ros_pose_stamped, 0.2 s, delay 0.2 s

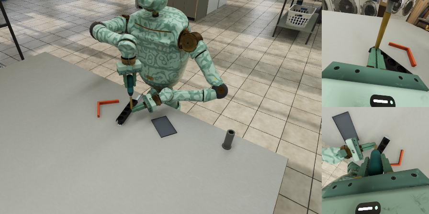R 482 107 254, 2 1 -100, 82 -57 1, 32. L 474 112 85, 78 -58 -23, -59 -81 0, 2. Base. Camera 1184 724 866, -66 -41 -63, -54 84 3
right_pose: {position: {x: 0.4816, y: 0.1071, z: 0.2536}, orientation: {x: 0.886, y: 0.464, z: 0.010, w: 0.002}}
right_gripper: {position: 0.0319}
left_pose: {position: {x: 0.4740, y: 0.1120, z: 0.0846}, orientation: {x: 0.746, y: -0.245, z: 0.588, w: 0.193}}
left_gripper: {position: 0.0018}
base: {forward: 0.0000, left: 0.0000, turn_left: 0.000}

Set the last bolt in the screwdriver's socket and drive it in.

right_pose: {position: {x: 0.4812, y: 0.1074, z: 0.2529}, orientation: {x: 0.871, y: 0.491, z: 0.010, w: 0.002}}
right_gripper: {position: 0.0220}
left_pose: {position: {x: 0.4740, y: 0.1119, z: 0.0849}, orientation: {x: 0.746, y: -0.245, z: 0.588, w: 0.192}}
left_gripper: {position: 0.0000}
